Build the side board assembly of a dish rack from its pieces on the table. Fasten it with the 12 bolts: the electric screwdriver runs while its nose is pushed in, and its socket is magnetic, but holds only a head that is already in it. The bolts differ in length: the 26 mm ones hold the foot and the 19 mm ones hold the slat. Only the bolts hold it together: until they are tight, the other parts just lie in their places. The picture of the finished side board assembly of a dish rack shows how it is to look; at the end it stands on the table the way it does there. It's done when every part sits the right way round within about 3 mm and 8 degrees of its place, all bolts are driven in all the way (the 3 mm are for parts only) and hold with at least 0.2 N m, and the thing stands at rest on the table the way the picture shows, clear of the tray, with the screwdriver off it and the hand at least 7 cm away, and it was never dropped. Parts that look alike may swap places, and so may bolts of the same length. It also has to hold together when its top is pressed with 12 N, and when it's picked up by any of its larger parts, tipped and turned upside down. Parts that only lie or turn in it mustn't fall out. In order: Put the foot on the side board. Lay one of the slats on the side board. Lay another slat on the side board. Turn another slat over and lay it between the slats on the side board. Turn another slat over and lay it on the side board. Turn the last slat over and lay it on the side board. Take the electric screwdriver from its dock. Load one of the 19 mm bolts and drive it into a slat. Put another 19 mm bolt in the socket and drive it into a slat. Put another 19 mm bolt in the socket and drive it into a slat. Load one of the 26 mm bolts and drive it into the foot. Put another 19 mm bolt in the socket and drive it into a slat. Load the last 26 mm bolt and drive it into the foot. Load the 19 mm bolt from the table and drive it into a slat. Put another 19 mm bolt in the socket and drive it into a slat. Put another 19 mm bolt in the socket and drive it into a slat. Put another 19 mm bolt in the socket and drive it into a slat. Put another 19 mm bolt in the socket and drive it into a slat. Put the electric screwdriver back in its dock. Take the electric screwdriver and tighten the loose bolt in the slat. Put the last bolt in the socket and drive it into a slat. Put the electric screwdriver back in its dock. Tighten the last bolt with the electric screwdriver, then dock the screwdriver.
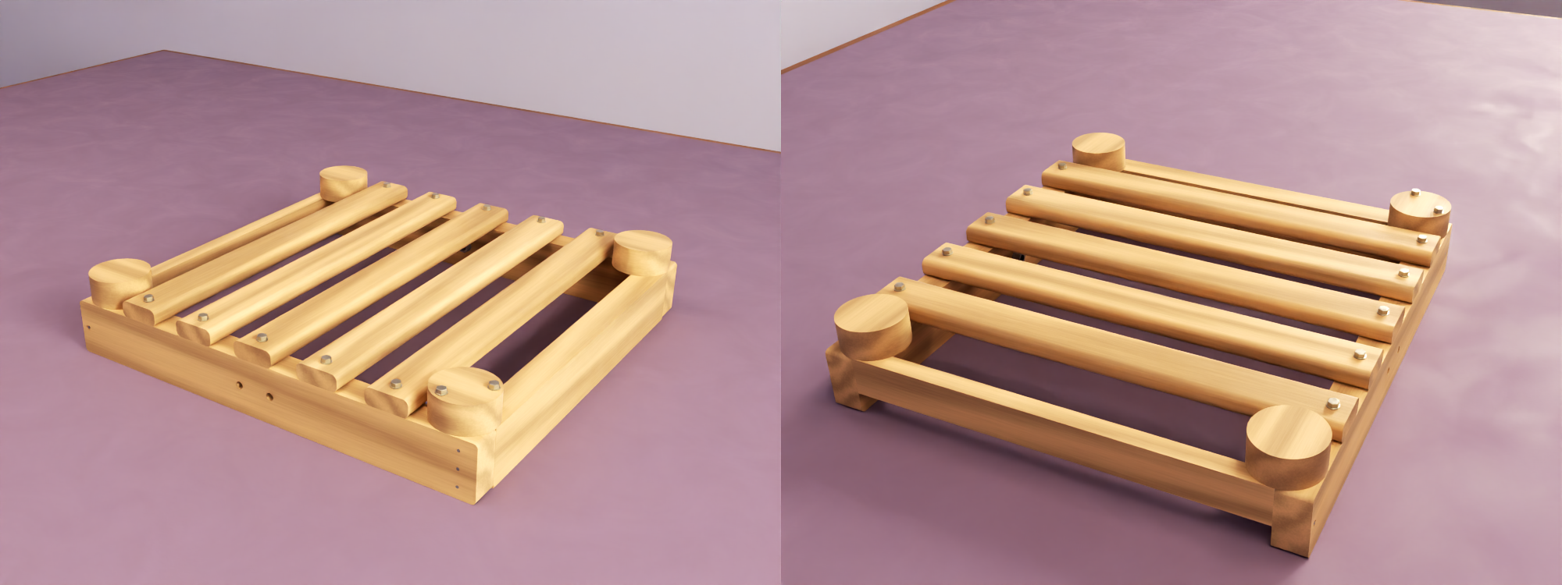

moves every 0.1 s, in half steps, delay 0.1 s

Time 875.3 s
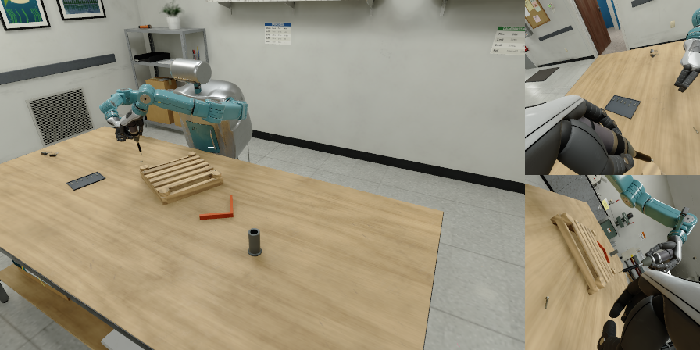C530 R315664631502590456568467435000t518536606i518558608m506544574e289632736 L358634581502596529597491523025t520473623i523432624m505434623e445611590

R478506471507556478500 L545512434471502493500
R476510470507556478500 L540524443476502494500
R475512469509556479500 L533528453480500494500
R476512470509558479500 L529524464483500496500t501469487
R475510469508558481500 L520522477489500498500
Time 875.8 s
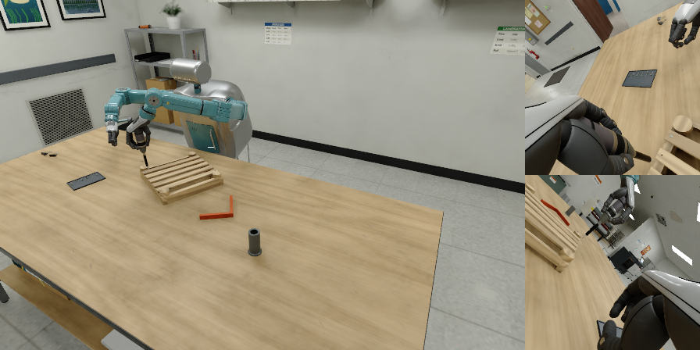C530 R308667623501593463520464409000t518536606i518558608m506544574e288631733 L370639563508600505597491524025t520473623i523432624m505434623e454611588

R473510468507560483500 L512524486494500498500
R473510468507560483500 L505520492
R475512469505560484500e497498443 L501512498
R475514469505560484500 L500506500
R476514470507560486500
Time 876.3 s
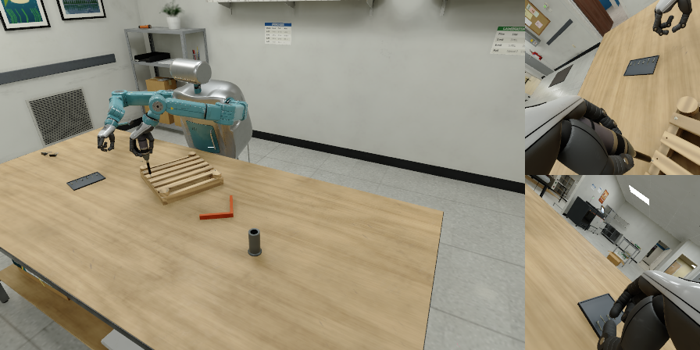C530 R302670615499595469465471411000t518536606i518558608m506544574e287631721 L373645559509600499596491525025t520473623i523432624m505434623e457614587

R475514472507560486500
R475514472506560487500
R475518472505560489500
R477520473507558490500e522498423
R478518471507558490500
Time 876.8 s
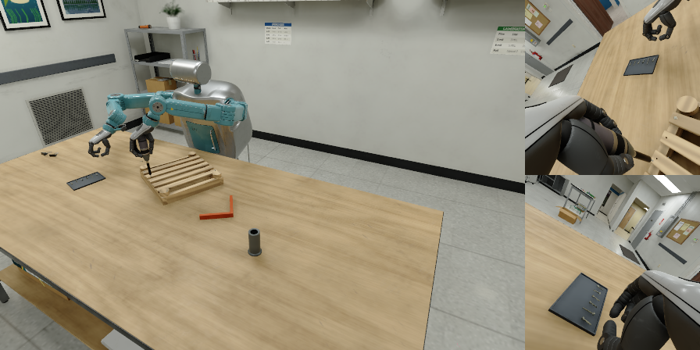C530 R295674607496597476421482442000t518536606i518558608m506544574e289632702 L373646559509600499596491525025t520473623i523432624m505434623e457614586

R478516471504560491500
R480522475505556492500
R482526476504550493500
R487530484503538495500e528508449 Lt500469487
R490530489501526498500
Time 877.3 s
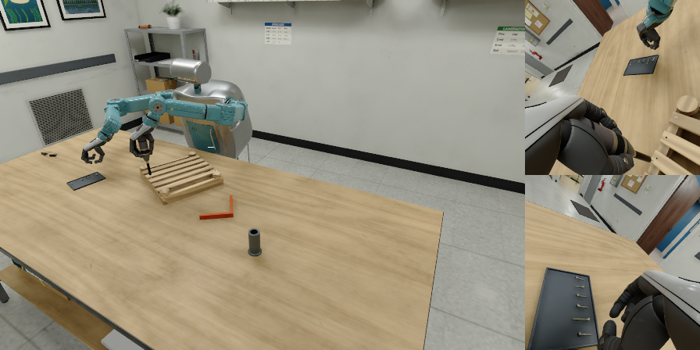C530 R289679600494598483401492488000t518536606i518558608m506544574e297633682 L373646559509600499596491525025t520473623i523432624m505434623e457614587

R493526493500514500500
R498522496500506500500
R500514500
hold
R500500500
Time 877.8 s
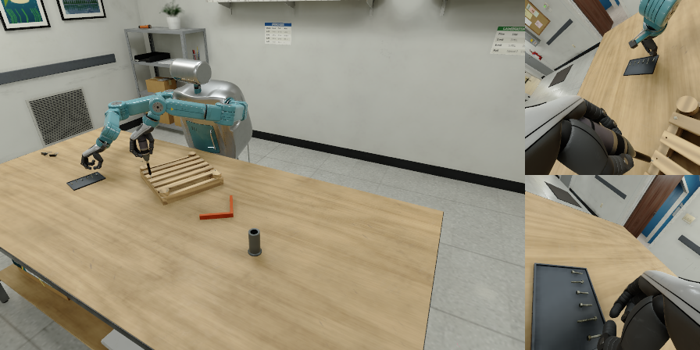C530 R287686598493599485400494502000t518536606i518558608m506544574e300636677 L373646559509600499596491525025t520473623i523432624m505434623e457614586

hold
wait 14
Lm501514494
hold
hold
hold
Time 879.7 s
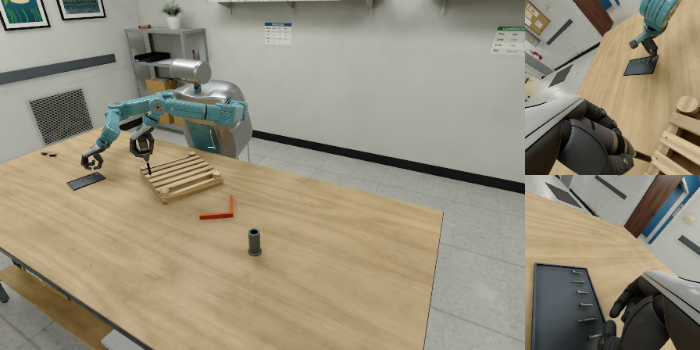C530 R287686598493599484400494501000t518536606i518558608m506544574e300636677 L373646559509600499596491525025t520473623i523432624m505433624e457614586

hold
hold
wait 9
L499498502
L497504508
L496508514
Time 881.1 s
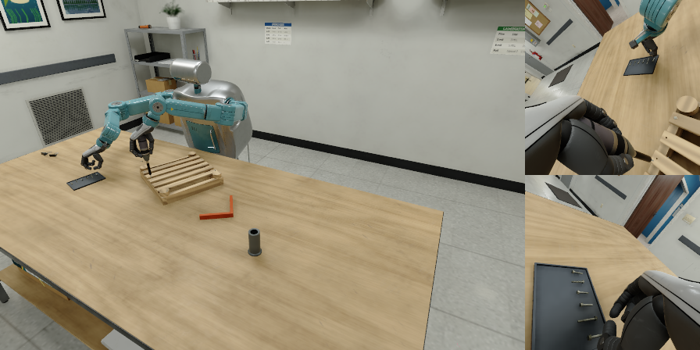C530 R287686598493599484400494501000t518536606i518558608m506544574e300636677 L373646559509600499596491525025t520473623i523432624m506433624e457614586

L497510508
L499508502
L500506500
L498504499
L498502499
